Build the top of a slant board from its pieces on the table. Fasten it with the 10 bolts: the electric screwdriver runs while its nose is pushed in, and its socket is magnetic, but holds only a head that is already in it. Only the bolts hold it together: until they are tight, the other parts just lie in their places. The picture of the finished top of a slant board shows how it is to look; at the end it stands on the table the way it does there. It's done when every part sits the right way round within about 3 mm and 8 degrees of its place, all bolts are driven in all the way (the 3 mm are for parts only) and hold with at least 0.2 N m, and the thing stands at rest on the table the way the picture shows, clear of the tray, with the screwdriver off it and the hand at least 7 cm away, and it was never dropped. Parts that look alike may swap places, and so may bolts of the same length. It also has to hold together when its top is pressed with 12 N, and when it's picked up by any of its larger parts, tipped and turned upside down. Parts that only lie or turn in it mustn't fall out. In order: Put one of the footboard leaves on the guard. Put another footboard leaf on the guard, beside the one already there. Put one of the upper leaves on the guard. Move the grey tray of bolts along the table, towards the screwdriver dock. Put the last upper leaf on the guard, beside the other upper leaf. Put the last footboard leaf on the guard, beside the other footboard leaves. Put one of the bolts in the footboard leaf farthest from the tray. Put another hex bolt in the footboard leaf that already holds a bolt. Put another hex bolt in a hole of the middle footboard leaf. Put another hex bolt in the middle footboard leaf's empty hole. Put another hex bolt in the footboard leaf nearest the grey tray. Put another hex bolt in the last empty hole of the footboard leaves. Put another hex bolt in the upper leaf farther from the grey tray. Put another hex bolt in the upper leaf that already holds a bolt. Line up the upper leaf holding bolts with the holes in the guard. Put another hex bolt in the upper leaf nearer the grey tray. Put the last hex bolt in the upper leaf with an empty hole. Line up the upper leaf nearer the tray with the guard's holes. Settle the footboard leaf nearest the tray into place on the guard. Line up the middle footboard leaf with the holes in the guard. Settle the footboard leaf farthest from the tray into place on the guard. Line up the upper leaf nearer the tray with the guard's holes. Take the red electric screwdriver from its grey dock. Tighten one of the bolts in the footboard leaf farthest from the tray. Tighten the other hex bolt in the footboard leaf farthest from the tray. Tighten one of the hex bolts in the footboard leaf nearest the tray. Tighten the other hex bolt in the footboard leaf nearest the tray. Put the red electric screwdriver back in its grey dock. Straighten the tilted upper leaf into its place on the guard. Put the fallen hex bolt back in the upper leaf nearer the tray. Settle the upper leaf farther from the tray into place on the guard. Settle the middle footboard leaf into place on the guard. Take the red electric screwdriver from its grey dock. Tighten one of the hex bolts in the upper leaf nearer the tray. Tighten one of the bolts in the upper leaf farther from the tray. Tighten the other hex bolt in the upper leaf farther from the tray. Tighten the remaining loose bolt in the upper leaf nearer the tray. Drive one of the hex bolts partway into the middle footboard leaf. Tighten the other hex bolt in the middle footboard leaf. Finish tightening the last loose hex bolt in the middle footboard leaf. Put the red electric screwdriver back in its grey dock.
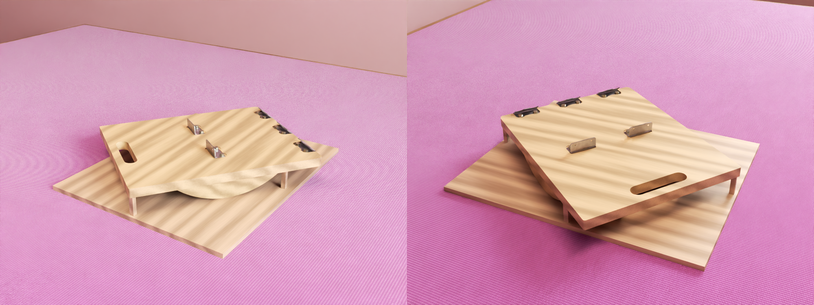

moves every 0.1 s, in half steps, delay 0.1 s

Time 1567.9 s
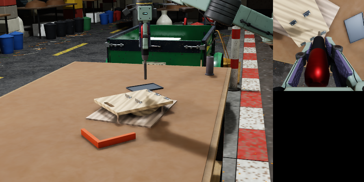C516 R504560620500600500497500600030e566523559

R485518484
hold
hold
hold
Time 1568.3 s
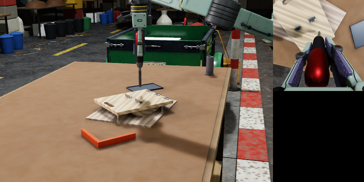C516 R499565615500600500497500600030e566525558

hold
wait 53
R499500499
R485506487
R466512474499500499500
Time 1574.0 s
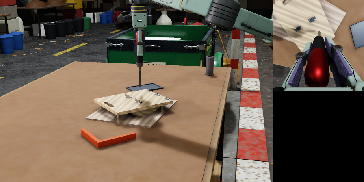C516 R499565615500600500497500600030e566525558

R459514470
R462512473497500500500
R478506480
hold
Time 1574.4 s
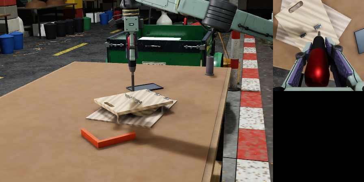C516 R491568609501600498496502600030e564527560

R500498500
hold
hold
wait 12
R494504506
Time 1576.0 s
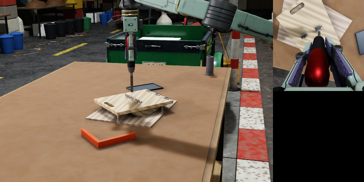C516 R491568608501600498497502600030e564527560

R486510511
R480512514
R483510511
R490506507
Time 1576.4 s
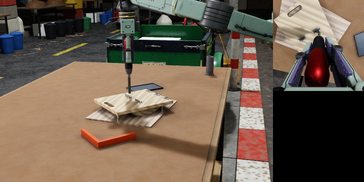C516 R488570611501600498497502600030e562528563

hold
hold
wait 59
R501500499
hold
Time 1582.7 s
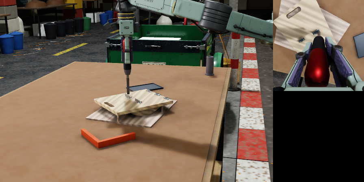C516 R487571611501600498497502600030e561529564

hold
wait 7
R501500499
R501502499
R500504497
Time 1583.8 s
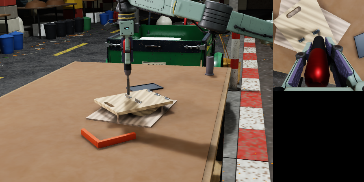C516 R487572611501600498497502600030e561529564

hold
R500504497
hold
R500506497
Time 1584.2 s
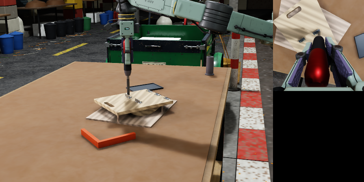C516 R487572610500600498497502600030e561529563

hold
hold
hold
hold
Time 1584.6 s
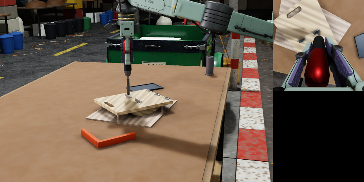C516 R487572610500600499497501600030e562529563

hold
hold
hold
hold
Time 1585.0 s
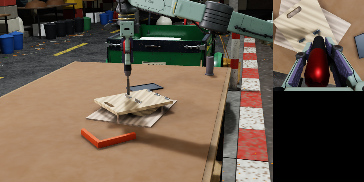C516 R487572610500600499497501600030e562529563

hold
hold
hold
hold
hold
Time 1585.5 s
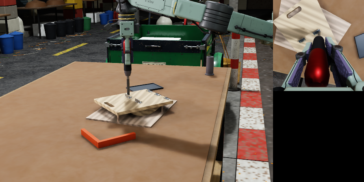C516 R487572610500600499497501600030e562529563

hold
hold
hold
hold
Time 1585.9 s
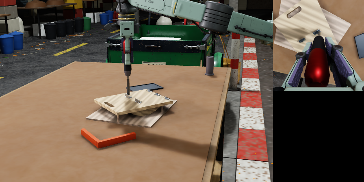C516 R487572610500600499497501600030e562529563

hold
hold
hold
hold
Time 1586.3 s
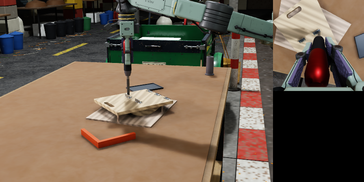C516 R487572610500600499497501600030e562529563

hold
hold
hold
hold
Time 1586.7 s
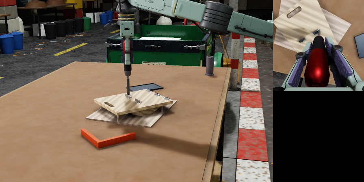C516 R487572610500600499497501600030e562529563

hold
hold
hold
hold
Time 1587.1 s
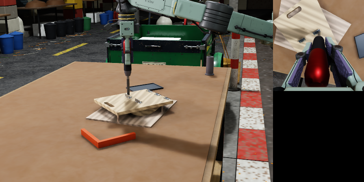C516 R487572610500600499497501600030e562529563

hold
hold
hold
hold
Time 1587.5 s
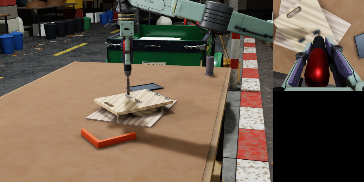C516 R487572610500600499497501600030e562529563

hold
hold
hold
hold
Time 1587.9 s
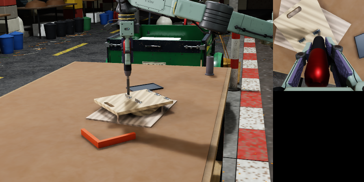C516 R487572610500600499497501600030e562529563

hold
hold
hold
hold
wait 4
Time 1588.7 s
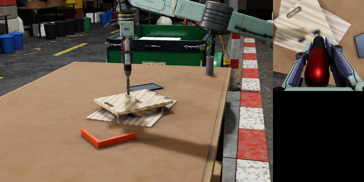C516 R487572610500600499497501600030e562529563

hold
hold
hold
hold
hold
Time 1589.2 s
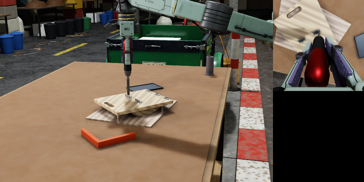C516 R487572610500600499497501600030e562529563

hold
hold
hold
hold
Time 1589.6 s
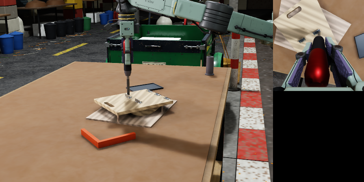C516 R487572610500600499497501600030e562529563

hold
hold
hold
hold
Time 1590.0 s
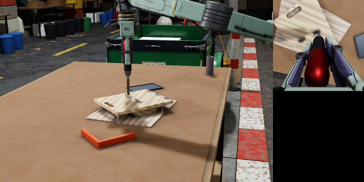C516 R487572610500600499497501600030e562529563

hold
hold
hold
hold
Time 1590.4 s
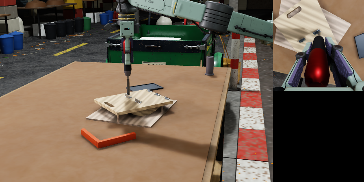C516 R487572610500600499497501600030e562529563

R500506500
R499508501
R497508500
R499510499
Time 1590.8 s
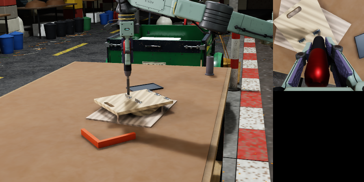C516 R487572610500600498497502600030e561529563

R500510500
R501512501
R500512500
hold
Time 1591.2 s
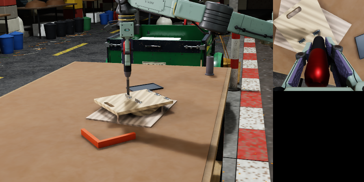C516 R487573610500600498497502600029e561530563

hold
hold
hold
hold
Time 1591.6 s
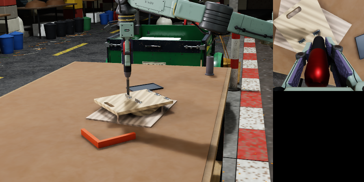C516 R487573610500600498497502600029e561530563

hold
hold
hold
hold
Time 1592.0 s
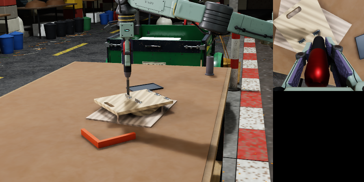C516 R487573610500600498496502600029e561530563

hold
hold
hold
hold
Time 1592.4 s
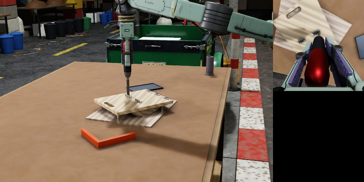C516 R487573610500600498496502600029e561530563

hold
hold
hold
hold
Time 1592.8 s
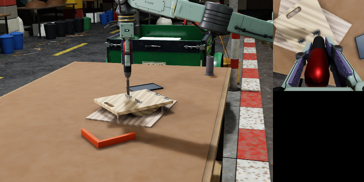C516 R487573610500600498496502600029e561530563

hold
hold
hold
hold
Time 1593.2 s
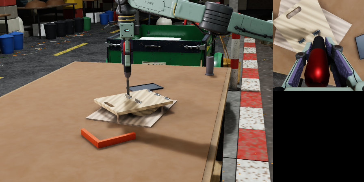C516 R487573610500600498497502600029e561530563

hold
hold
hold
hold
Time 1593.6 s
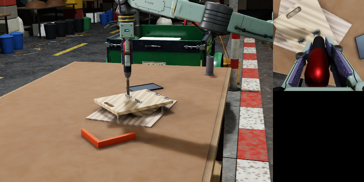C516 R487573610500600498497502600029e561530563

hold
hold
hold
hold
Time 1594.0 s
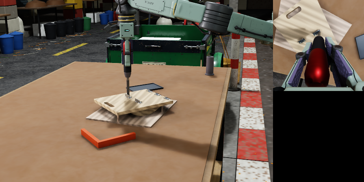C516 R487573610500600498497502600029e561530563

hold
hold
hold
hold
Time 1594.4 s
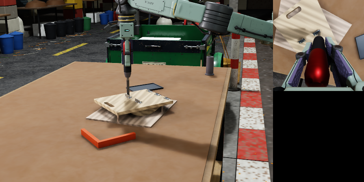C516 R487573610500600498497502600029e561530563

hold
hold
hold
hold
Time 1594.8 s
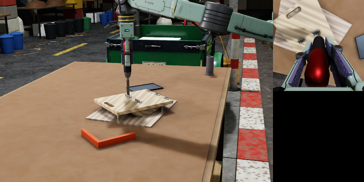C516 R487573610500600498497502600029e561530563

hold
hold
hold
hold
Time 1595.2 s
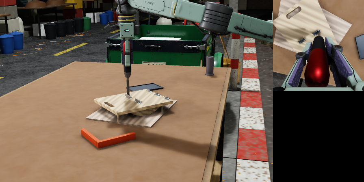C516 R487573610500600498497502600029e561530563

hold
hold
hold
hold
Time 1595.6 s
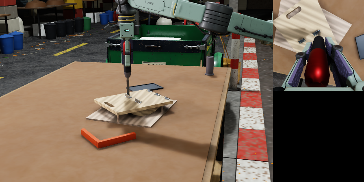C516 R487573610500600498497502600029e561530563

hold
hold
hold
hold
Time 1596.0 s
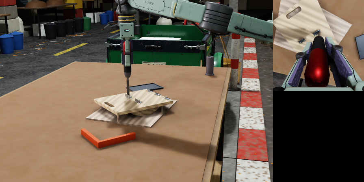C516 R487573610500600498497502600029e561530563

hold
hold
hold
hold
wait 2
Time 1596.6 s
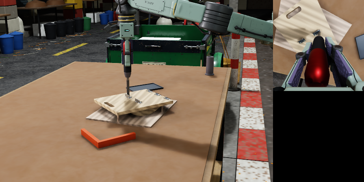C516 R487573610500600498497502600029e561530563

hold
hold
hold
hold
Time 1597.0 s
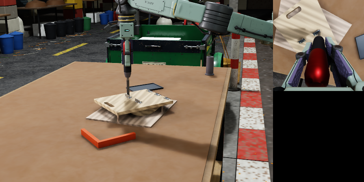C516 R487573610500600498497502600029e561530563

hold
hold
hold
hold
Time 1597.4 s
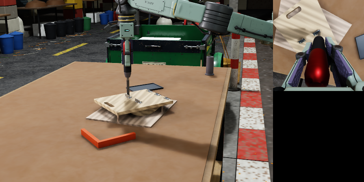C516 R487573610500600498497502600029e561530563

R500508500
hold
R500510500
hold
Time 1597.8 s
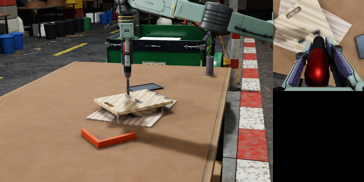C516 R487574610500600498497502600029e561530563

R500510500
R500510500
R500512500
hold
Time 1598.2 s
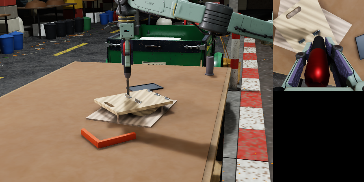C516 R487574610500600498496502600029e561530563

R500512500
hold
R501512501
R501512501
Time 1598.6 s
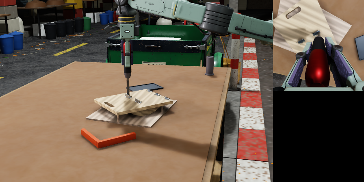C516 R487574610500600499496501600029e562530562

hold
hold
hold
hold
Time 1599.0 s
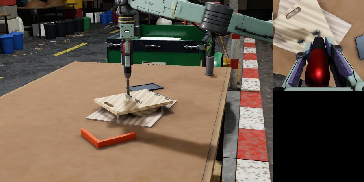C516 R487574610499600498496502600029e561530563

hold
hold
hold
hold
